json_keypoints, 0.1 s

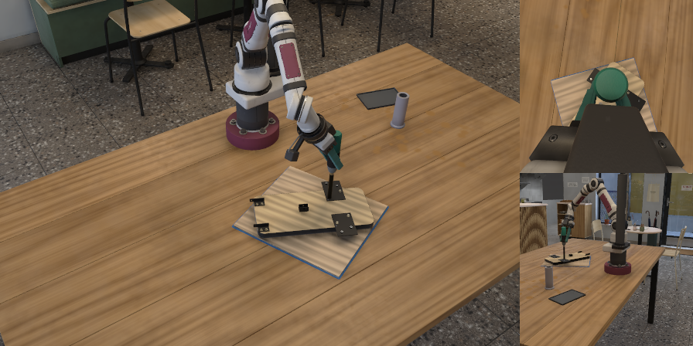R 392 -7 160, -2 50 -87, 100 3 0, 30. Camera 1183 -754 1045, -63 42 -65, 55 83 0
{"arm": {"points": [394.5, -66.9, 264.2, 367.5, -7.7, 160.4, 417.0, -6.0, 160.3]}}

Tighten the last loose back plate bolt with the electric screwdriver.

{"arm": {"points": [394.2, -66.7, 262.3, 382.3, -7.1, 158.4, 402.4, -6.4, 158.4]}}
